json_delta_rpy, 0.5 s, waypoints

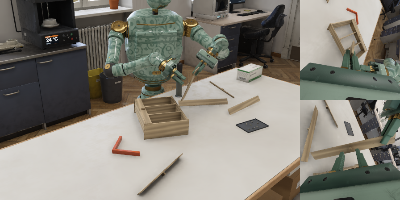R 537 81 196, 58 67 -46, 56 8 82, 35. L 631 126 273, 23 -68 -69, -58 -67 47, 4. Base. Camera 2175 -361 834, -90 14 -41, 15 99 0

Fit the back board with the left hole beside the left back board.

{"right": {"position": {"x": 3.8, "y": 5.0, "z": -3.6}, "rotation": {"roll": -0.2, "pitch": -0.1, "yaw": 0.2}, "grip": 0.21}, "left": {"position": {"x": -0.3, "y": 0.6, "z": 0.1}, "rotation": {"roll": 0.1, "pitch": -0.2, "yaw": -0.1}, "grip": 0.00}, "base": {"forward": 0.0, "left": 0.4, "turn_left": 0.0}}
